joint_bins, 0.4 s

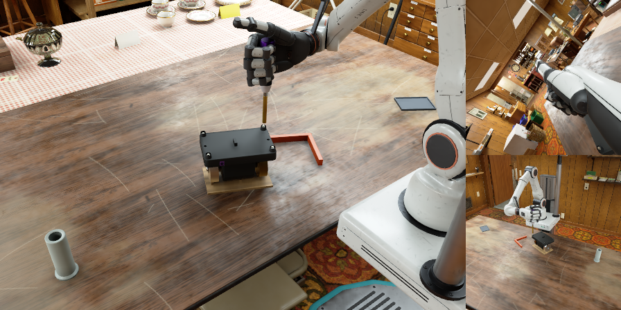R joints 8 16 119 33 126 -90, 421 212 337, -71 71 1, 71 71 -3, 0, tips 93 135 113, 31 64 100, 7 63 100, -17 58 95, -41 65 96. Torso joints 428. Camera -271 785 766, 66 -46 -60, -58 -82 0

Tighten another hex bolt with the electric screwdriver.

127 131 129 129 126 126 0 128 128 128 128 128 128 128 128 128 128 128 128 128 128 128 128
